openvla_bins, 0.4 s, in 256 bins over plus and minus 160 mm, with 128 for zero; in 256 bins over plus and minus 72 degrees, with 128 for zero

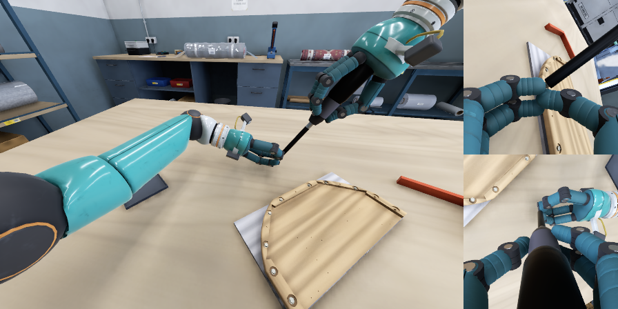R 187 -87 309, -48 66 57, -86 -46 -19, 19, tips 0 -17 145, 12 19 146, -12 18 145. L 124 11 388, 94 35 5, 13 -21 -97, 0, tips 0 5 129, 12 -4 130, -12 -3 130. Base. Head 12 36. Camera 297, 0 -81 -59

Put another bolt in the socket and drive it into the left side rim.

127 127 129 156 86 92 8 128 128 128 128 128 128 128 128 128 128 128 128 128 128 128 1 128 128 128 128 128 128 128 128 128 128 128 128 128 128
